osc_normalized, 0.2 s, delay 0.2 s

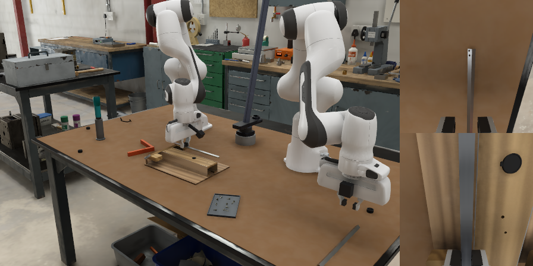R 361 -52 78, 0 1 -100, 100 6 0, 10. L 425 723 108, -1 -1 -100, -4 100 -1, 24. Camera 1456 1135 686, -67 -67 -33, -70 71 -1

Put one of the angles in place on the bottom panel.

[0.000, 0.000, 0.000, 0.000, 0.000, 0.000, 0.82, 0.006, -0.002, -0.013, 0.000, 0.000, 0.000, 0.40]
